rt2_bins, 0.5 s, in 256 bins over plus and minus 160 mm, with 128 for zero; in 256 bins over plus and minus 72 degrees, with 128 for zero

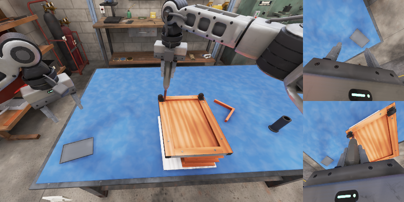R 552 -67 1094, 1 1 -100, -21 -98 -1, 29. L 386 286 1049, 0 0 -100, -70 71 0, 70. Base. Head 0 45. Camera 121 0 1365, 71 0 -71, 0 -100 0

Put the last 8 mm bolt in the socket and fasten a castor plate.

0 128 128 126 128 128 128 255 128 128 128 128 128 128 93 128 128 128 128 128
